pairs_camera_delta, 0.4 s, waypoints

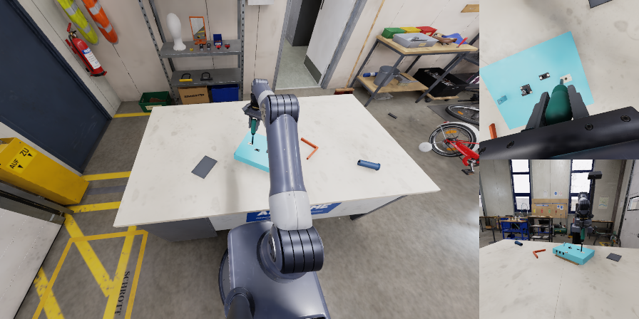R 78 -183 903, -7 69 72, -87 -40 30, 31. Base. Head -6 54. Camera 842, 0 -59 -81

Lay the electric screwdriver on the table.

position x=+0 y=-2 z=-2 rotation rx=-0.2 ry=-0.1 rz=+0.1 grip=-31
